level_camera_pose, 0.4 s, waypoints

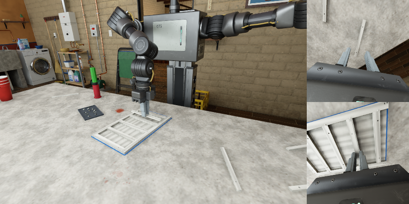R -49 341 663, 0 100 0, 60 0 80, 11. L 538 281 456, 0 100 0, -15 0 99, 44. Base. Camera 388, -1 40 92, 100 3 0
R488585416500600500560500580011 L634570364500600500485500599044 B500500500

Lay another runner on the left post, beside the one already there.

R485590417500600500561500580000 L633578364500600500485500599026
